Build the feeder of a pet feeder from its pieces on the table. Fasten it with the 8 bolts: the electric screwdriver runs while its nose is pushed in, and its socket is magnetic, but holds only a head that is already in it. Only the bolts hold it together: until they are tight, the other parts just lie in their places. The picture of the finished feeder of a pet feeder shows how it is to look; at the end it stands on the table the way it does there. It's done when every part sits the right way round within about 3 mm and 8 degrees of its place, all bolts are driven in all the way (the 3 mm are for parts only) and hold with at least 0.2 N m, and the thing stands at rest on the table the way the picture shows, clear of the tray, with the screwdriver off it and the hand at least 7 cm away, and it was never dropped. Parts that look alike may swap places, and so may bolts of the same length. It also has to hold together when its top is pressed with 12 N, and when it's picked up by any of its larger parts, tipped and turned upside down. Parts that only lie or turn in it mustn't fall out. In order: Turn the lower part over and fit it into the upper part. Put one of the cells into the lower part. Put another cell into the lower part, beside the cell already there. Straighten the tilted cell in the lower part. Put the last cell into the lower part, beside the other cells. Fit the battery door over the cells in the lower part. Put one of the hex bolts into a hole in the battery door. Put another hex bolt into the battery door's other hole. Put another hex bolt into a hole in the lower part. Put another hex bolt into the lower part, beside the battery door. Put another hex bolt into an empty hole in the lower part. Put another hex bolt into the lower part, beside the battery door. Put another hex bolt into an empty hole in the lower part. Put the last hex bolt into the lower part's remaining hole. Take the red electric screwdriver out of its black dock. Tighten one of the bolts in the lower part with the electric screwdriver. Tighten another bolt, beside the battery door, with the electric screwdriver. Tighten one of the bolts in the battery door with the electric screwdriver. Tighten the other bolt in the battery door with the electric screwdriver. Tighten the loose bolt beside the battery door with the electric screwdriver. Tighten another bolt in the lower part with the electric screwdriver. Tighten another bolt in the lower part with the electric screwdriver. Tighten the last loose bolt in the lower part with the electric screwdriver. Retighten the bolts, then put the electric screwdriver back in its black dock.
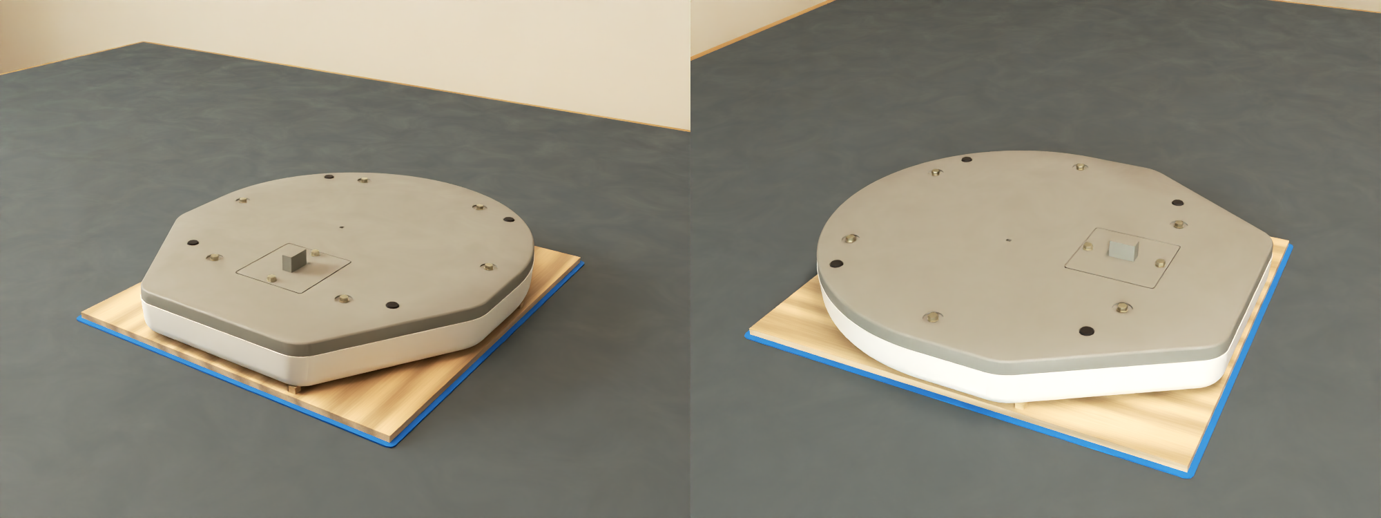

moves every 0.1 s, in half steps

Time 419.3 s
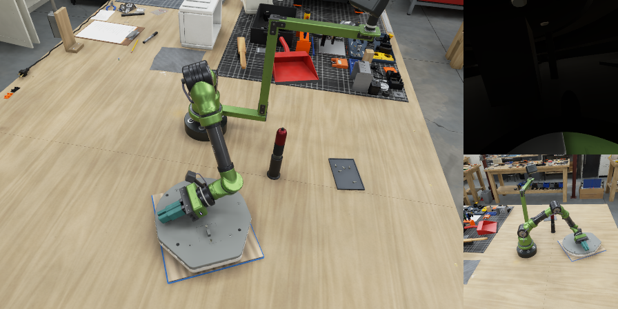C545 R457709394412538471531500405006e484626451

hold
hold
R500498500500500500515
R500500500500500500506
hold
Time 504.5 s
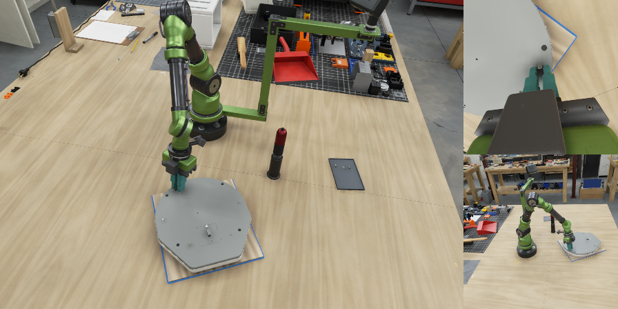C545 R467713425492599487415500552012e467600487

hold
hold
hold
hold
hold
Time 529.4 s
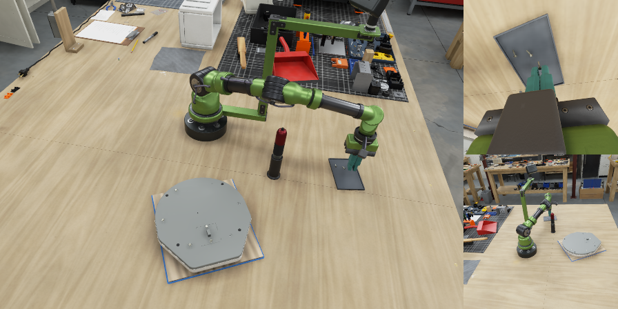C545 R615714453499600495599500485006e540644466

R458460423484514503500
R450468411480516504500
R444474406478516505500
R438478409479516507500
R432480411479516507500e462478482
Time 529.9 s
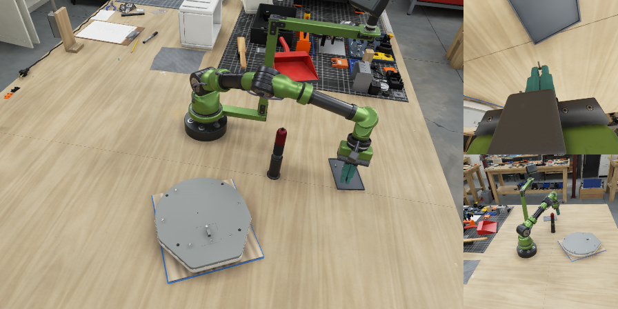C545 R600707430493597478595500470006e531636463

R429482413479516507500
R424482417478516508500
R421486420479516509500
R419488424479518509500
R419490427479518509500
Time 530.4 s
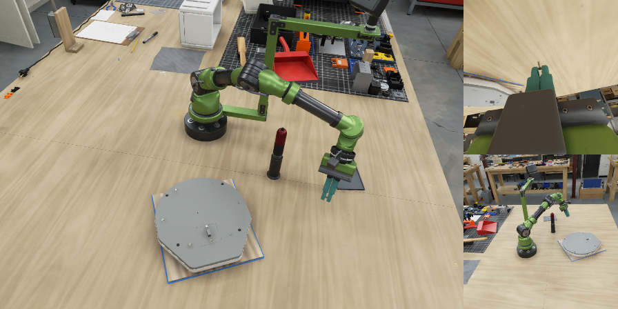C545 R578703408481590461590500456006e521629460

R414492430480516511500e468488490
R411492433480516511500
R409496440480518511500
R406498442482518512500
R403498445481516515500
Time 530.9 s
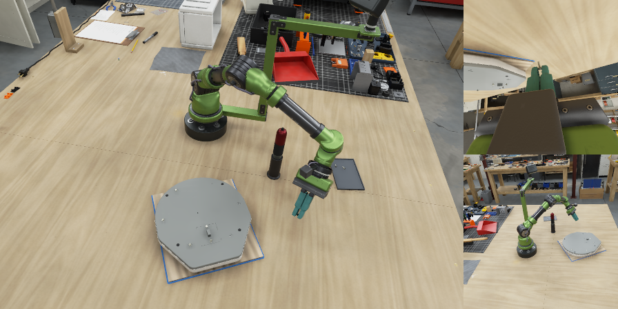C545 R553701391465579450581500442006e514626458

R400498448481516515500
R399500453482518512500e474496490
R397502460483518514500
R397504466483518517500
R399506469484516516500
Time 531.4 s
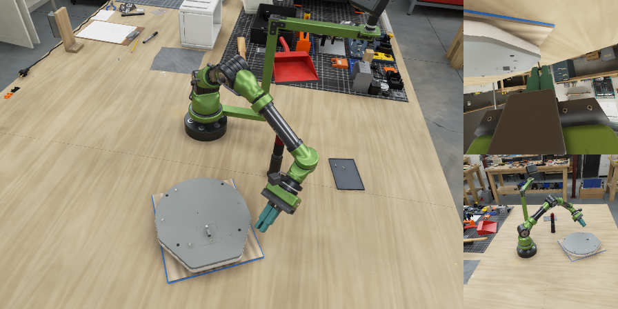C545 R525702380446564446571500430006e508625456

R409510474486514514500
R424512480489512512500e486510486
R449510488492510509500
R471506493
R489502496498502501500
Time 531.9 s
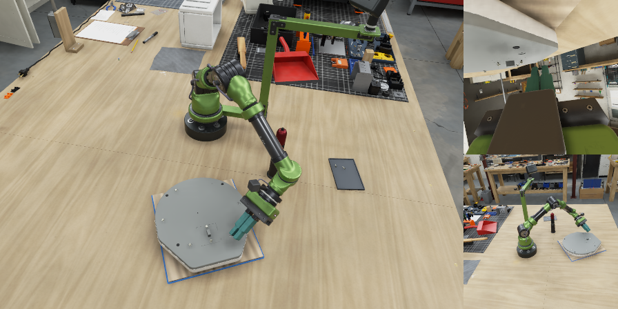C545 R511704376437556446565500424006e505626454

hold
hold
hold
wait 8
R498502504498500501500
R495504509497500503500
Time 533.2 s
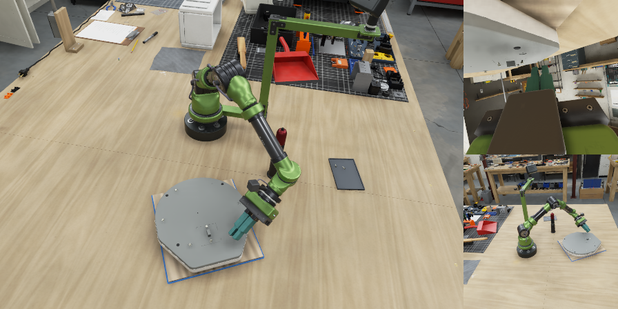C545 R510705377436555446565500424006e505626454

R490508516495500507500
R487512521494500508500
R487514521495500507500
R490512519495500504500
R493510511
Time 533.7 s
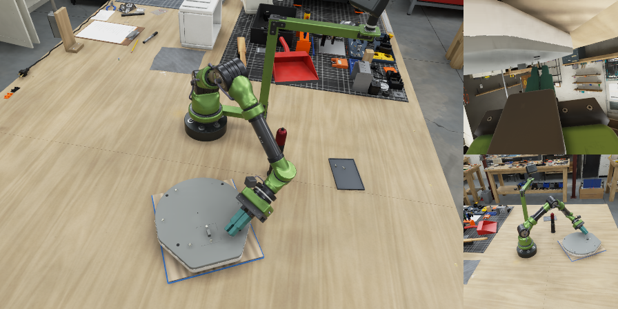C545 R507708382434549443565500424006e506626455

R497508503
R500508500
hold
R499502498
R497502497500500503500
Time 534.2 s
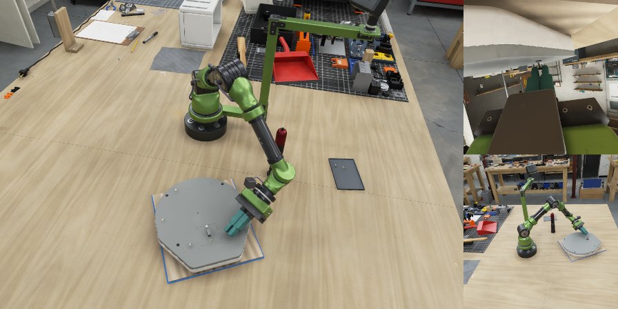C545 R507709382434549443565500424006e506626454

R497502497498500504500
R500502500495500507500
R501502502494500508500
R501502502495500507500
R501500502495500507500
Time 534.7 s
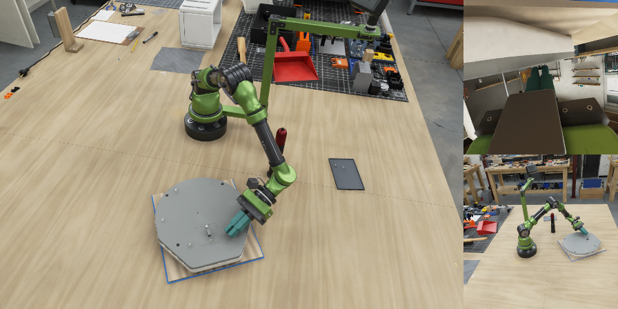C545 R507709382431542441565500424006e509628454

R501500502495500507500
R501500502495500504500
R501500502497502503500
hold
hold
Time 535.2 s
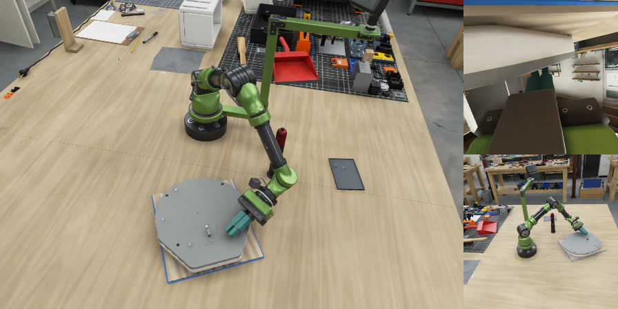C545 R507709382429538440564500423006e512630454

hold
hold
R500500500500500500514
R500500500500500500506
hold
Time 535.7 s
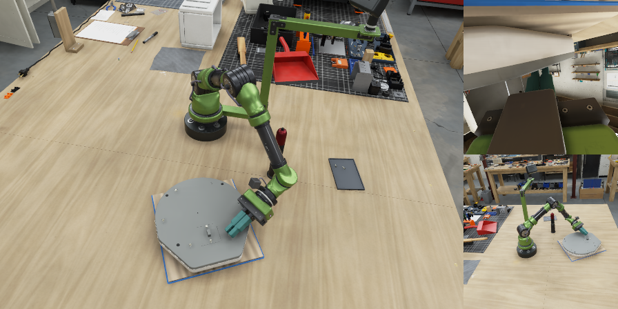C545 R507709382429538440564500424006e512630454

hold
hold
hold
hold
hold
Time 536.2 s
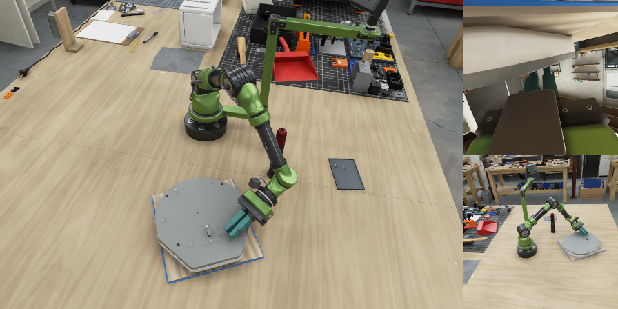C545 R507709382429538440564500424012e512630454

hold
hold
hold
hold
hold
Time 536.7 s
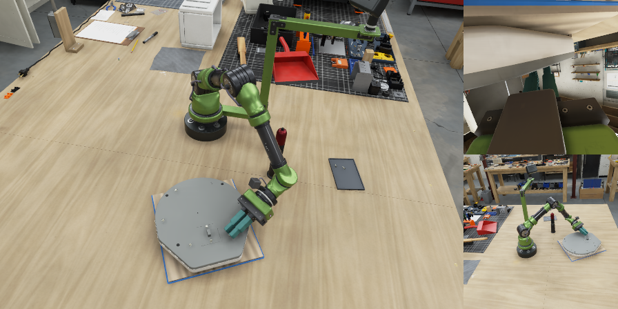C545 R507709382429538440564500424012e512630454

hold
hold
hold
hold
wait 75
R500498500
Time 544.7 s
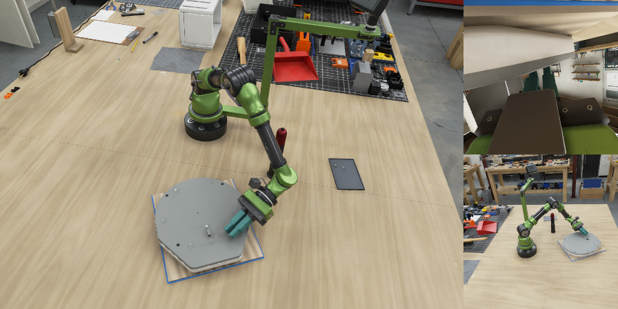C545 R507709382429538440564500424012e512630454

R500494500
R504488502500498500500
R515478503503496497500
R534470506506490495504
R559470511511484488500
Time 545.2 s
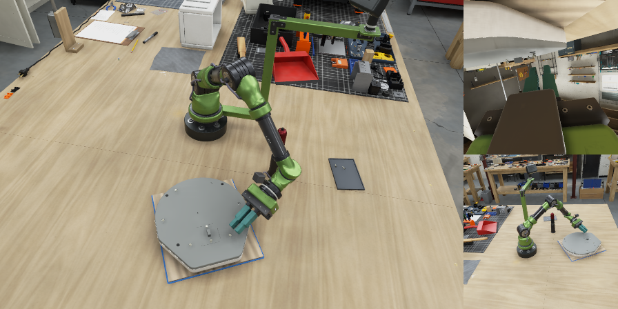C545 R512704383434542438569501427012e511626456

R581476516516478484503e487470519
R599482523520472484500
R605488527522470482500
R609492535523470484500
R607496539524468485500
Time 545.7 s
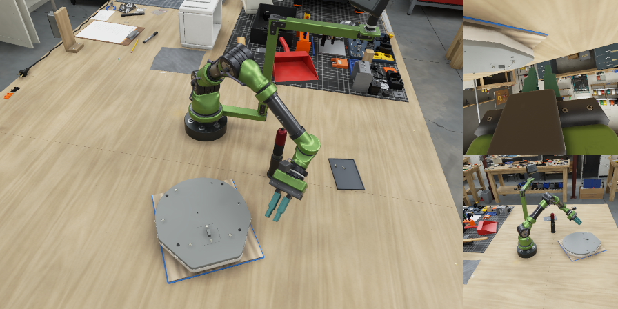C545 R540700390459563434585501448015e510619461

R606500545527468486505e497496503
R603504550527470486504
R599506558527470488500
R599504564526468491505
R596504566528468493500
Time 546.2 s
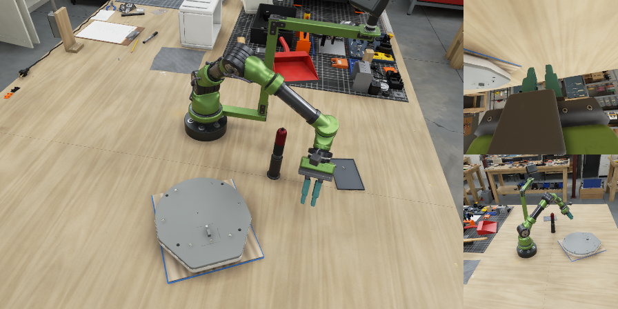C545 R565701403483580443596501472019e511619462

R592508572529470494500
R588510575529470494500e518522490
R584514581529470497500
R579514580529470497500
R577516584528470500504
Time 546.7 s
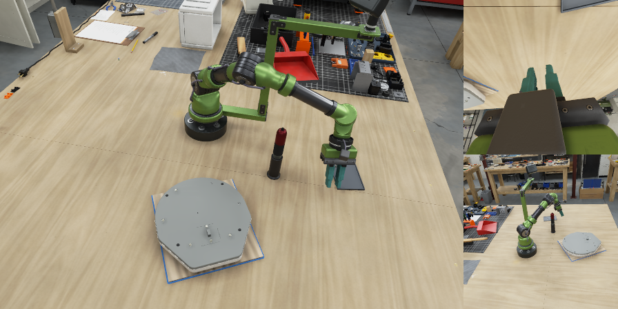C545 R591704426501594466600500503024e518625461

R572520588528470503500
R569524593528470503500
R562526594527472504500e547544503
R554530591525472505500
R546534584524474507500
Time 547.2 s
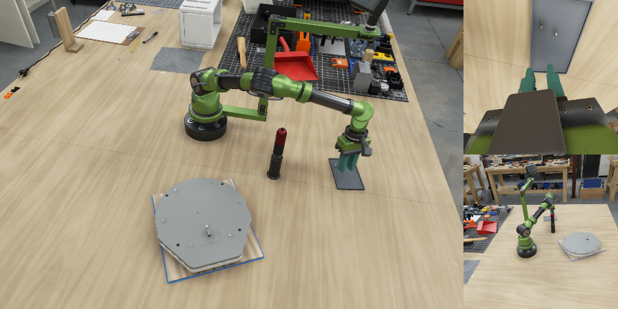C545 R607710448503599489596500528024e530635462

R536536572518480506505
R522538546511488504500
R513534523507492502500
R506524508
R503512500502500499497
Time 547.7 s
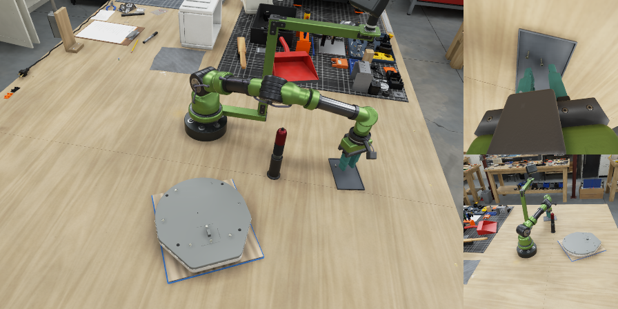C545 R613719459500600500592500539029e538643465

R500504497
hold
hold
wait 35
R500500500500500500488
R500502500
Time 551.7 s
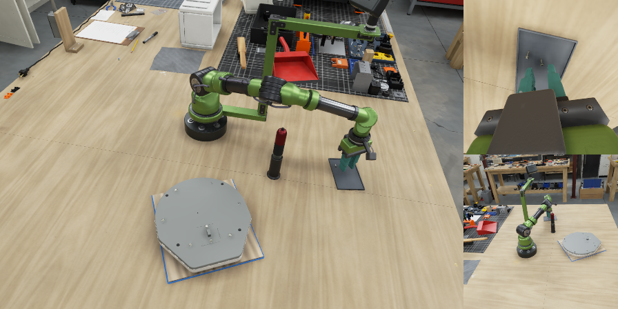C545 R613719459500600500592500538026e538643464

R500504500
R503508500500504500500
R503514500
R503516500500504500500
R502514499
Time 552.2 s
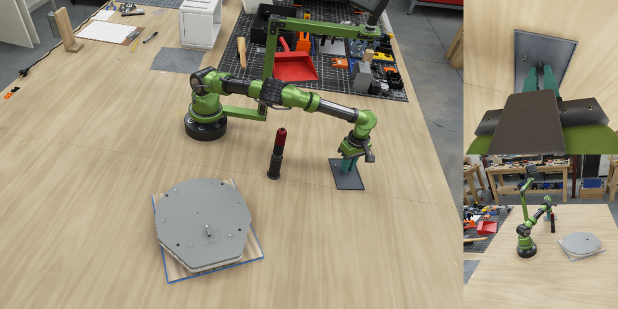C545 R614722459500600500593500536014e538645464

R502510499500502500500
R502506499
hold
R500502500
R500500500500500500486
R500500500
hold
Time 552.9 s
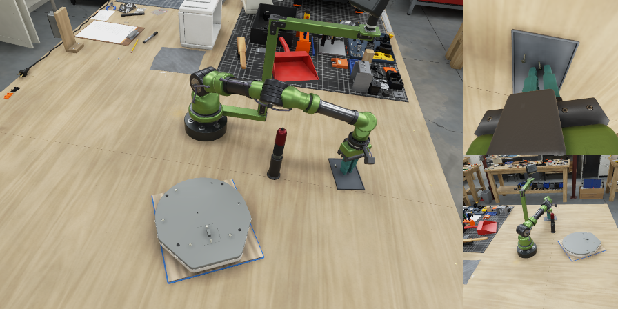C545 R614724459500600500594500535014e539646464

hold
hold
hold
hold
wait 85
R500496500
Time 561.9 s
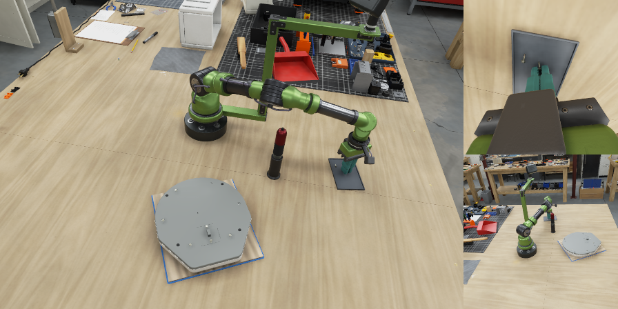C545 R614724459500600500594500535006e539646464

R500488500
R495476497497502500500
R488464489497508500500
R470458470493518498500
R452458451489530496500e448456478
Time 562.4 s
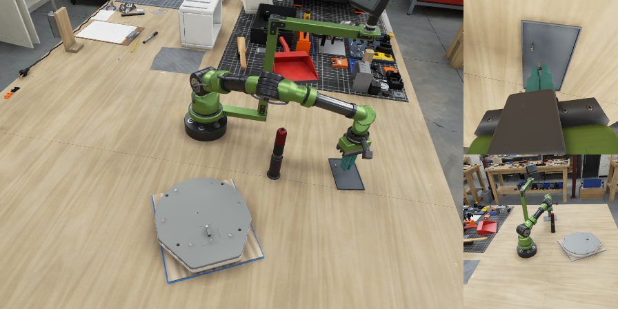C545 R609715454501600496597500526006e535640464

R437464436485538497500
R425470427482544500500
R416474426480548501500
R411480426478550502500
R406482430478552502500
